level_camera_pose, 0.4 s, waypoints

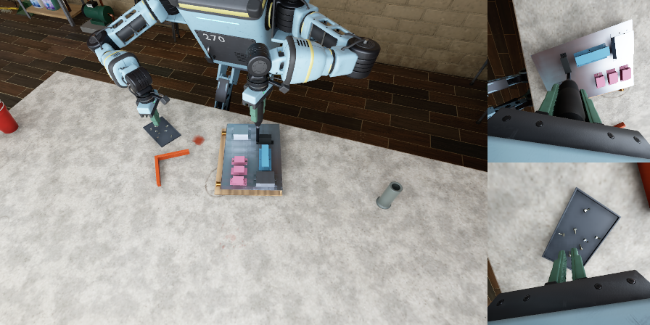R -388 818 821, 2 100 0, -11 0 -99, 11. L 27 672 697, 0 100 -1, -55 -1 -84, 37. Base. Camera 857, -3 81 59, 100 3 0
R403704455502600500489500401011 L507668424500600499445499416037 B500500500

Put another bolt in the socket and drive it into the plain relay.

L506668424500600500445500416027
